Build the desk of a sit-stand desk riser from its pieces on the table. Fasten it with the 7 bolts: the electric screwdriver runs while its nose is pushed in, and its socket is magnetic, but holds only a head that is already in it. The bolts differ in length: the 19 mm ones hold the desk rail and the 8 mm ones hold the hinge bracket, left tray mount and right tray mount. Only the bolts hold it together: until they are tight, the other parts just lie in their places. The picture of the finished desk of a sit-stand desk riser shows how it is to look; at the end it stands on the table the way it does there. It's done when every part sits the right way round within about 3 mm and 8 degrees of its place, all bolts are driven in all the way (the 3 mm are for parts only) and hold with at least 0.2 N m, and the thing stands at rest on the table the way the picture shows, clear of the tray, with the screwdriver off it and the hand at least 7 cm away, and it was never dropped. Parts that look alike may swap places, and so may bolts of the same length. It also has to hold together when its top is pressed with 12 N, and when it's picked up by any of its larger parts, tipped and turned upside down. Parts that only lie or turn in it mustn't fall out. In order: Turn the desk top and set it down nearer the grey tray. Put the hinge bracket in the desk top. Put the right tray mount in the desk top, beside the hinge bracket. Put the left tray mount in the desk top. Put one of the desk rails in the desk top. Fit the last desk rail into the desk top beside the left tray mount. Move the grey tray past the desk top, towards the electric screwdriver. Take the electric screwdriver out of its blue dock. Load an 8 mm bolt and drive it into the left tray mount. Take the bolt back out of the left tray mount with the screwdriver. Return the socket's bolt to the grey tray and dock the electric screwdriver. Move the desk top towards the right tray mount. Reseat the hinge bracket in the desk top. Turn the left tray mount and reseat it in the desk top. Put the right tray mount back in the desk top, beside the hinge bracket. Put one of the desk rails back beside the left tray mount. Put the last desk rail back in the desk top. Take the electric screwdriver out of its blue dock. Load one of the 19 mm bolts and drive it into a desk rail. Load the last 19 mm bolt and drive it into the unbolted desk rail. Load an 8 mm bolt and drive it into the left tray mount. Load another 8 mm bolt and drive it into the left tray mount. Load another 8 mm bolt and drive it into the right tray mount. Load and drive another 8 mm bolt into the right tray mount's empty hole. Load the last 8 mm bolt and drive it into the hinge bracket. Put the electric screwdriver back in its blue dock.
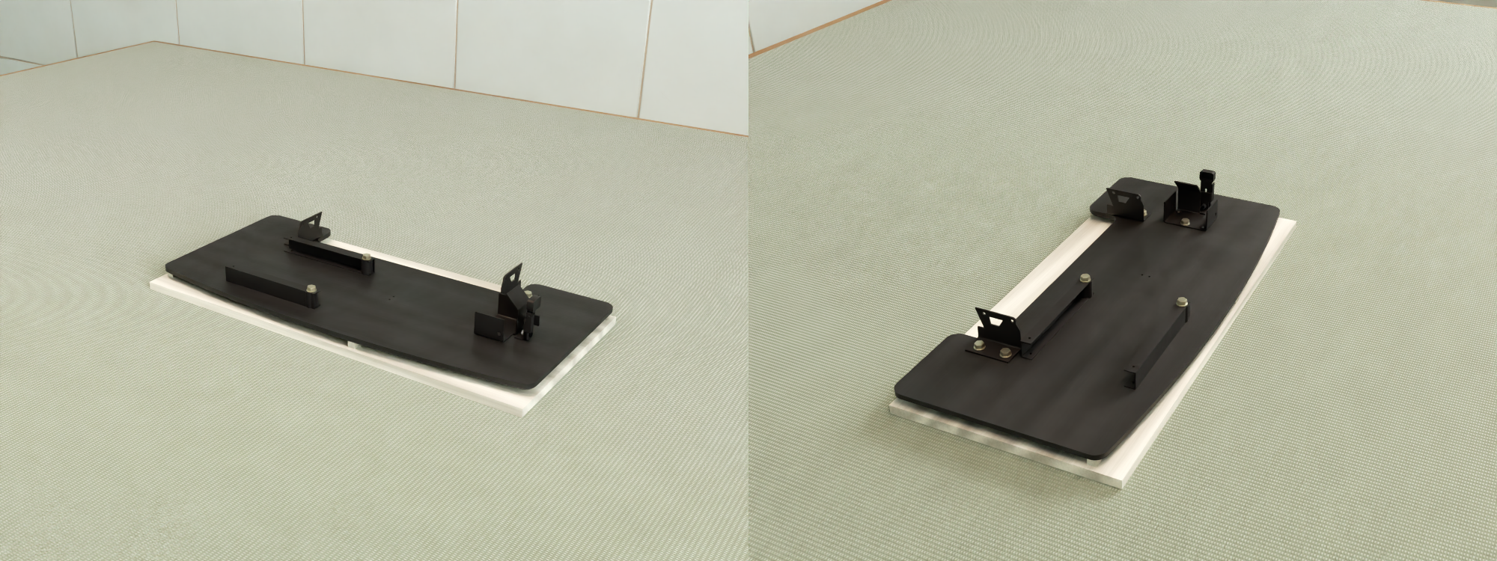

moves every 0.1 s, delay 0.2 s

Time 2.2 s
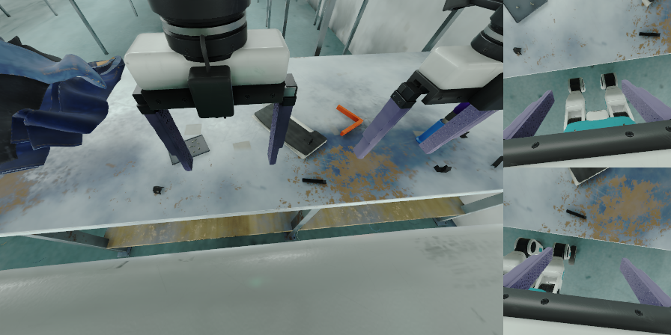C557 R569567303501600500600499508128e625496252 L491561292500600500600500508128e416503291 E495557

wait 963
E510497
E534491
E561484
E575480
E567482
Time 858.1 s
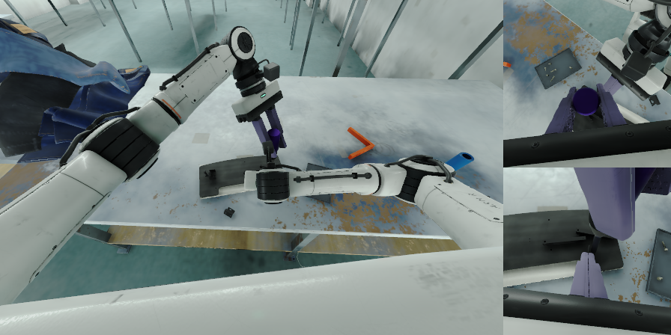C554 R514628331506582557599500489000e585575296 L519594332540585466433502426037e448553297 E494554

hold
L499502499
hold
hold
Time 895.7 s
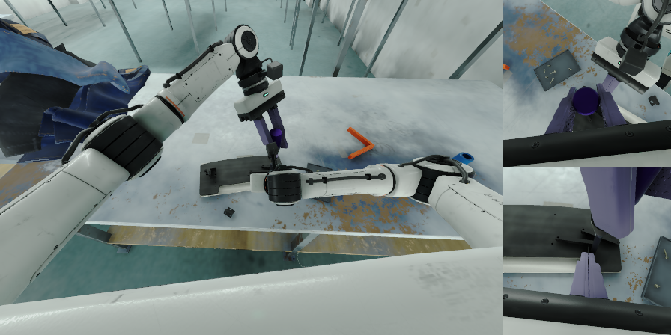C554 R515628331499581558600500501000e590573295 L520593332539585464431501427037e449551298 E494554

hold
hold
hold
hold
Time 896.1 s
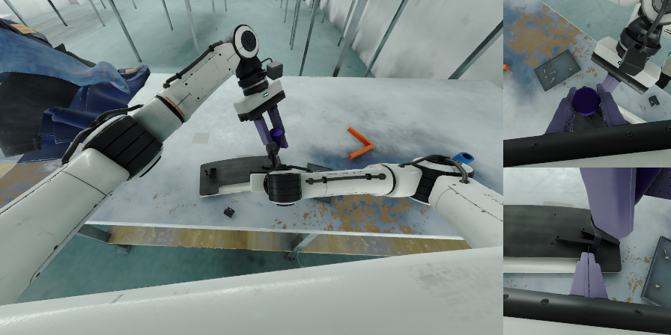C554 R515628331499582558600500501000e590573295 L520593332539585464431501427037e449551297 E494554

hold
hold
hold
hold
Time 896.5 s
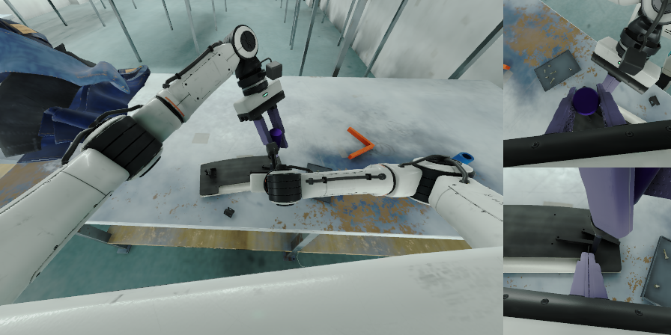C554 R515628331499582558600500501000e590573295 L520593332539585464431501427037e449552297 E494554

hold
hold
hold
hold
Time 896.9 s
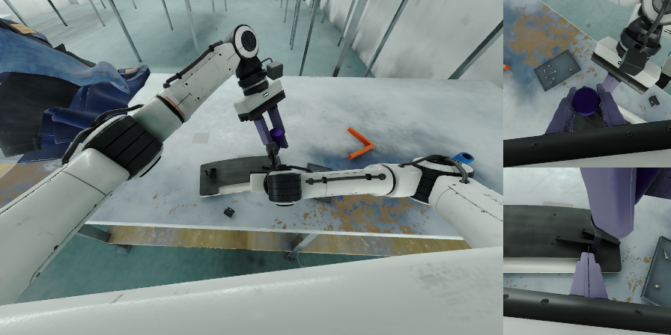C554 R515628331500581558600500501000e590573294 L520593332539585464431501427037e449551297 E494554

hold
hold
hold
hold
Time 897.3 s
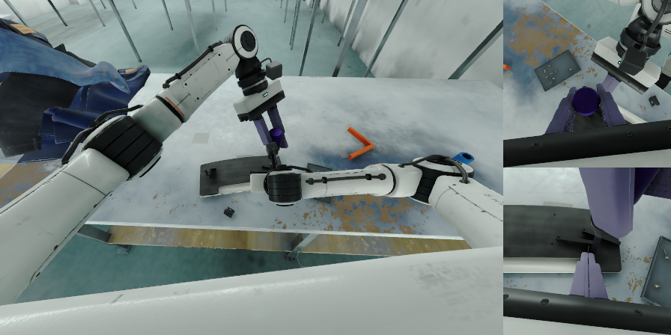C554 R515628331499581558600500501000e590573295 L520593332539585464431501427037e449552297 E494554

hold
hold
hold
hold
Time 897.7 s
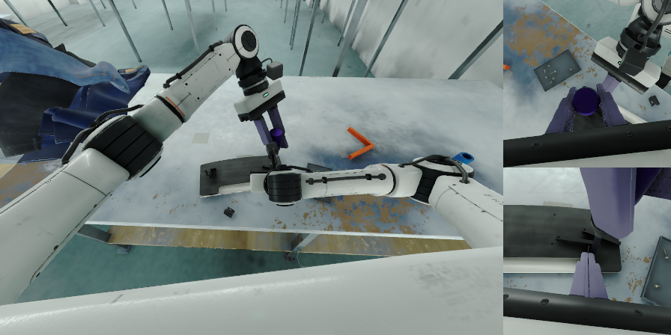C554 R515628331499581558600500501000e590573295 L520593332539585464431501427037e449552297 E494554

hold
hold
hold
hold
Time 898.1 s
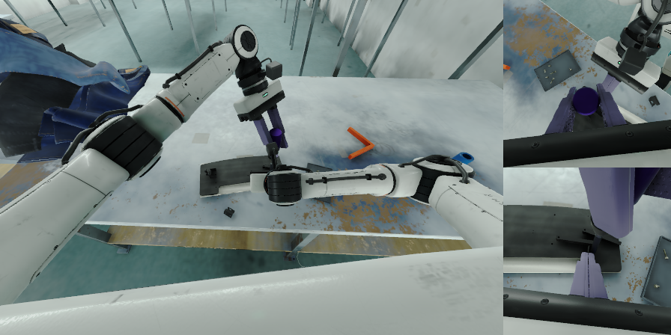C554 R515628331499581558600500501000e590573295 L520593332539585464431501427037e449552297 E494554

hold
hold
hold
hold
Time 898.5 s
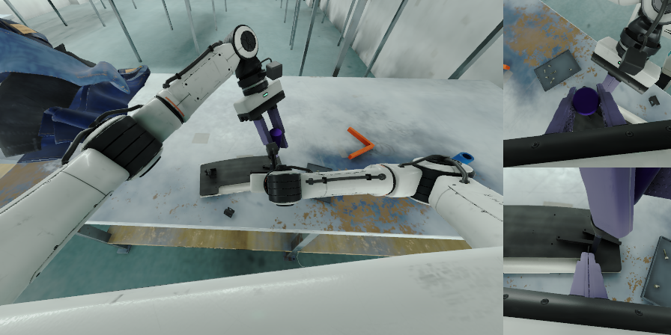C554 R515628331500581558600500501000e590573295 L520593332539585464431501427037e449552297 E494554

hold
hold
hold
hold
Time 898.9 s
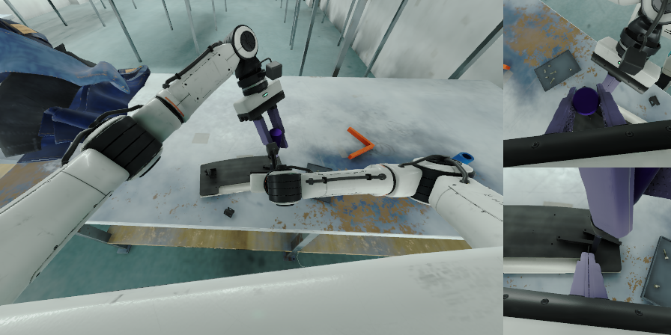C554 R515628331499581558600500501000e590573295 L520593332539585464431501427037e449552298 E494554

hold
hold
hold
hold
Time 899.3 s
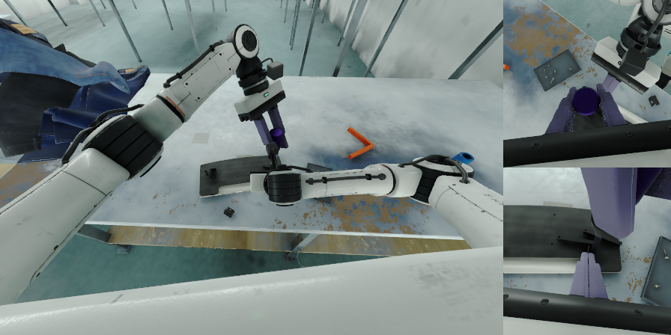C554 R515628331499581558600500501000e590573295 L520593332539585464431501427037e449551298 E494554

hold
hold
hold
hold
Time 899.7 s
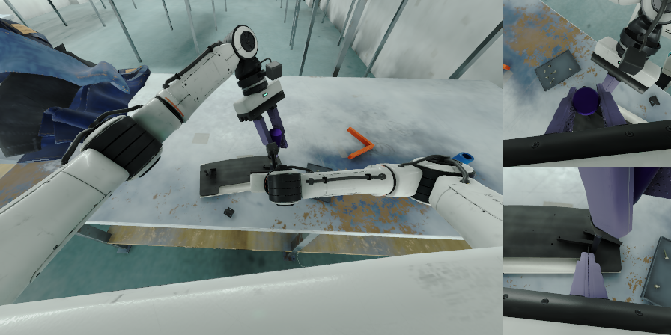C554 R515628331499581558600500502000e590573294 L520593332539585464431501427037e449552298 E494554

hold
hold
hold
hold
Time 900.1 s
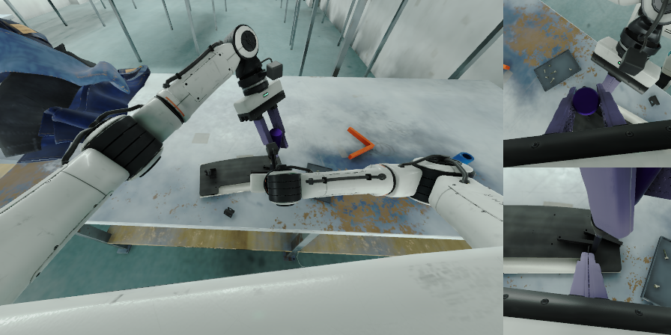C554 R515628331499581558600500501000e590573295 L520593332539585464431501427037e449552297 E494554

hold
hold
hold
hold
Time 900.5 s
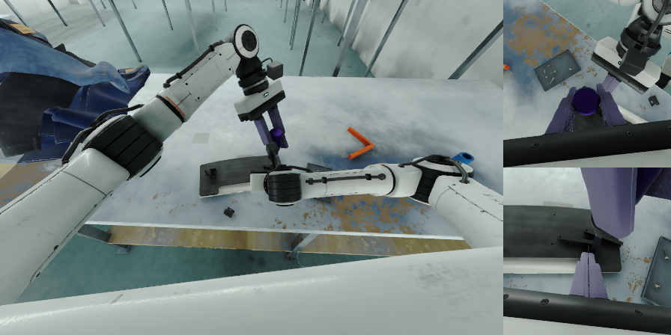C554 R515628331499581558600500501000e590573295 L520593332539585464431501427037e449551297 E494554

hold
hold
hold
hold
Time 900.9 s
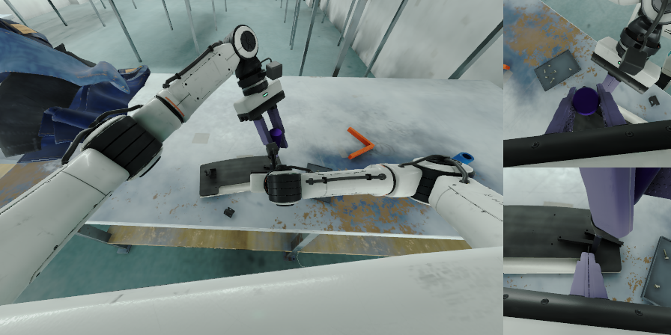C554 R515628331499581558600500502000e590573294 L520593332539585464431501427037e449552297 E494554

hold
hold
hold
hold
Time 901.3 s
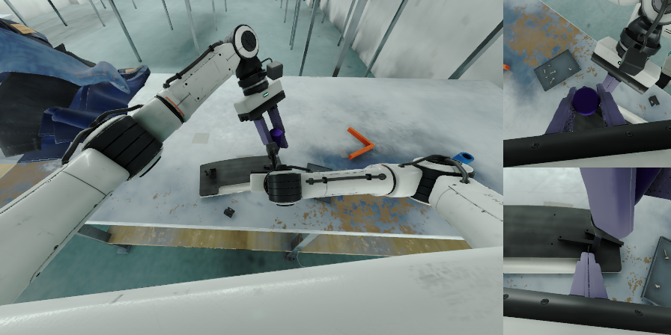C554 R515628331499581558600500502000e590573294 L520593332539585464431501427037e449552298 E494554

hold
hold
hold
hold
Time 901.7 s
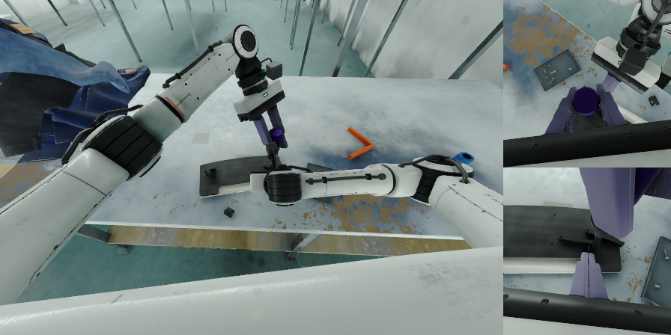C554 R515628331499581558600500502000e590573295 L520593332539585464431501427037e449552298 E494554

hold
hold
hold
hold
